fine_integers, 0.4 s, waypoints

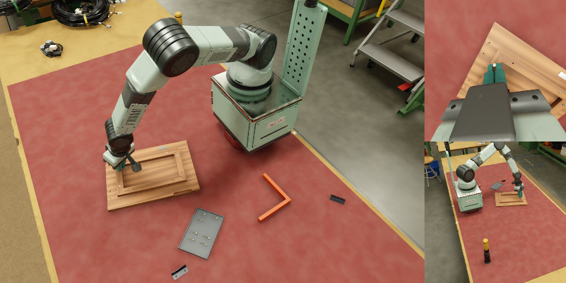R 502 -76 811, 13 -27 -95, -90 -43 0, 6. Camera 552 655 1690, -33 -57 -76, -86 51 -1
50220,-7594,81106,24965,-15828,3898,606

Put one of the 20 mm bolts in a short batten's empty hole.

50225,-7586,80791,24966,-15831,3892,7
